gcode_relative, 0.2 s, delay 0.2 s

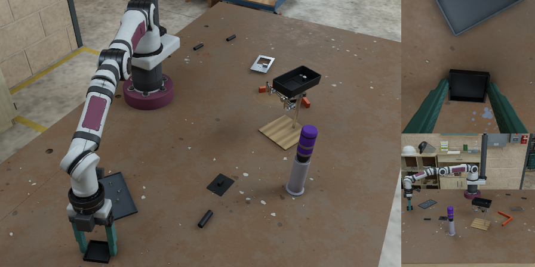R 256 -554 16, 6 -11 -99, 93 38 1, 57. Camera 682 -855 767, -37 66 -66, 87 49 1

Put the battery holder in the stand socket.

G91 G1 X0.1 Y0.1 Z2.8 A0.0 B0.0 C0.0 S52.7
